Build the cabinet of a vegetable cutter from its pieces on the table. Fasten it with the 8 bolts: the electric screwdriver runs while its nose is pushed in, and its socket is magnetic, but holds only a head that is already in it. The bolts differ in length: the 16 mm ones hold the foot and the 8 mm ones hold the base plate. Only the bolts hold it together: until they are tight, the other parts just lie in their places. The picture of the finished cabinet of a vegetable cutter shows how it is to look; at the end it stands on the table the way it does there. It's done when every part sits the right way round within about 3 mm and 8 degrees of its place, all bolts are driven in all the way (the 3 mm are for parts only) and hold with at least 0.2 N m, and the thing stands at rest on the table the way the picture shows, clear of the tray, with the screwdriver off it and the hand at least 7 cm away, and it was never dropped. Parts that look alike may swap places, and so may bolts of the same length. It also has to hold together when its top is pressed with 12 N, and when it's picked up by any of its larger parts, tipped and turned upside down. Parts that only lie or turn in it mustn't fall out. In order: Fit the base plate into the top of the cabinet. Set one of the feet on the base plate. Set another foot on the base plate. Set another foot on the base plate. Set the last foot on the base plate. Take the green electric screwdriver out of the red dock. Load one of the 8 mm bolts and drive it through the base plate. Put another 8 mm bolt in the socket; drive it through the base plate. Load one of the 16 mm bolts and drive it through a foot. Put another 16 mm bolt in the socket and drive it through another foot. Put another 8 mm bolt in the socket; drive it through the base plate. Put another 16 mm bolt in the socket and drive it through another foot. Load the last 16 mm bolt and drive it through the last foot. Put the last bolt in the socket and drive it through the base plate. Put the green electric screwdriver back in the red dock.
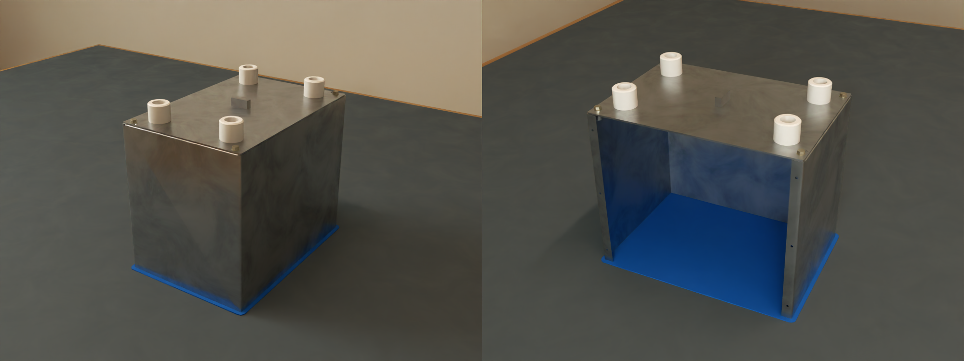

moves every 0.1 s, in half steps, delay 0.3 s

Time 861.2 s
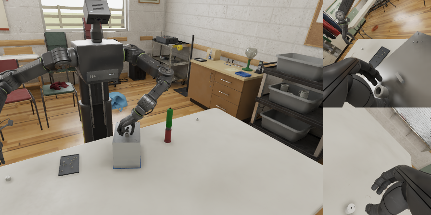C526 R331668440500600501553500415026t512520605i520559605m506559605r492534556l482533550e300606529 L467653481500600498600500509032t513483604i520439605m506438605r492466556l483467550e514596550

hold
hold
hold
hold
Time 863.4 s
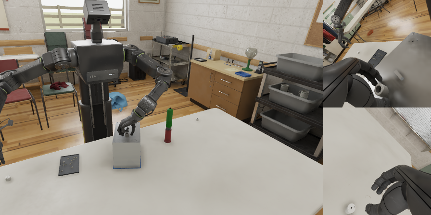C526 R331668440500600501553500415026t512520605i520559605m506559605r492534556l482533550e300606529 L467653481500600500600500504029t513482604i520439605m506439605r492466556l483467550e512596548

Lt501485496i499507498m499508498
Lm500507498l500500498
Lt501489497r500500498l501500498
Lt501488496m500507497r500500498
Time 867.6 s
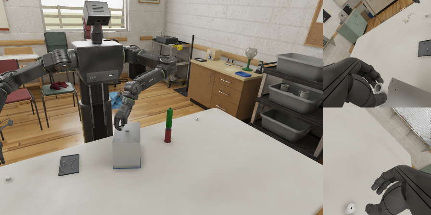C526 R331668440500600501553500415026t512520605i520559605m506559605r492534556l482533550e300607529 L460640475500600501539500592014t513473604i520446605m505446605r492464547l482465542e518580551

L491518494499450499500
L493518496499452499500i499506498
L494518497499454499500t501488496
L497522500499460499500
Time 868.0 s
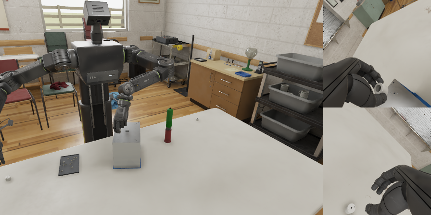C526 R331668440500600501553500415026t512520605i520559605m506559605r492534556l482533550e300607529 L458643473499600501511499599014t512473604i520446605m505446605r492464547l482465542e515583548

L499526501499468501500
L500530503500478500500
L500530503
L500522503
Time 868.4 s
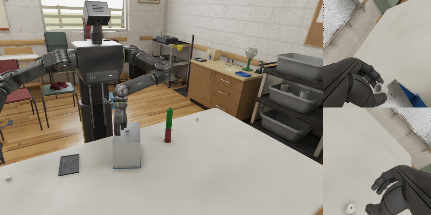C526 R331668440500600501553500415026t512520605i520559605m506559605r492534556l482533550e300607529 L457646472500600500488499599014t512473604i520446605m505446605r492464547l482465542e511587545

hold
L500504503
hold
hold
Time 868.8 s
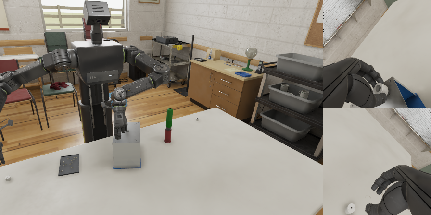C526 R331668440500600501553500415026t512520605i520559605m506559605r492534556l482533550e300607529 L457651472500600501479499598014t512473604i520446605m505446605r492464547l482465542e509591543

Lt502488496
hold
hold
hold
hold
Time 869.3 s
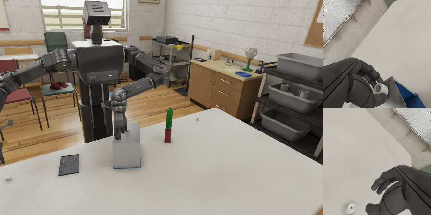C526 R331668440500600501553500415026t512520605i520559605m506559605r492534556l482533550e300607529 L457651472500600501479499598014t512473604i520446605m505446605r492464547l482465542e509591543

hold
hold
hold
Lt501488496
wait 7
Lt500488496
hold
hold
hold
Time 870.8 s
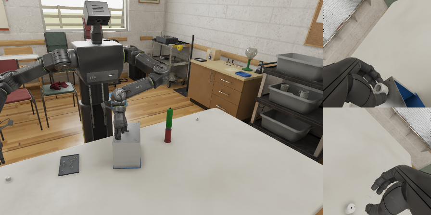C526 R331668440500600501553500415026t512520605i520559605m506559605r492534556l482533550e300607529 L457651472500600501479499598014t513473604i520446605m505446605r492464547l482465542e509591543

hold
Lt501488496
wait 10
Lt502488496
hold
hold
Lt501488496
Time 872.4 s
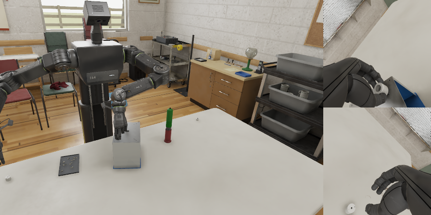C526 R331668440500600501553500415026t512520605i520559605m506559605r492534556l482533550e300607529 L457651472500600501479499598014t512473604i520446605m505446605r492464547l482465542e509591543

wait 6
L501500504
L501500504497498500500
L501502504
L501506504494498500500
L501508504
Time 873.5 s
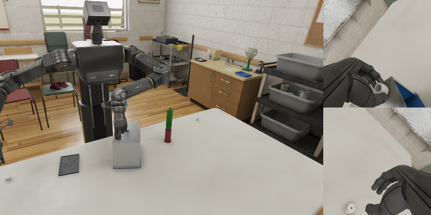C526 R331668440500600501553500415026t512520605i520559605m506559605r492534556l482533550e300607529 L457651472500600501479499598014t513473604i520446605m505446605r492464547l482465542e509591543

L501508504t500488496
L501506501
L501504501
hold
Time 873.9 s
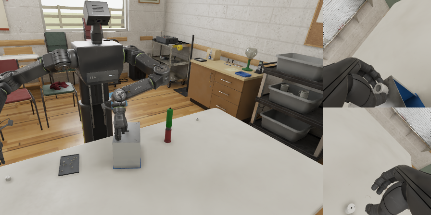C526 R331668440500600501553500415026t512520605i520559605m506559605r492534556l482533550e300607529 L457652472500600498478501598014t513473604i520446605m505446605r492464547l482465542e509592544

Lt501488496
hold
hold
hold
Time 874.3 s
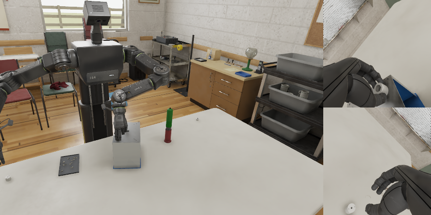C526 R331668440500600501553500415026t512520605i520559605m506559605r492534556l482533550e300607529 L457653472500600498478502598014t512473604i520446605m505446604r492464547l482465542e509593544

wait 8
Lt502487496
hold
hold
hold
hold
Li498506498
hold
hold
Li499506499
hold
hold
Li499506498
Lm501506498
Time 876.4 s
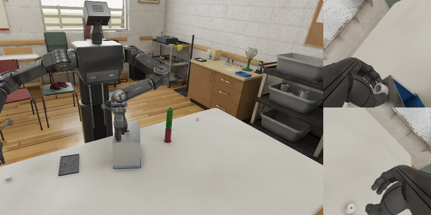C526 R331668440500600501553500415026t512520605i520559605m506559605r492534556l482533550e300607529 L457653472500600498478502598014t513474604i519446605m505446604r492464547l482465542e509593544

hold
Lt501487496
L500500503
hold
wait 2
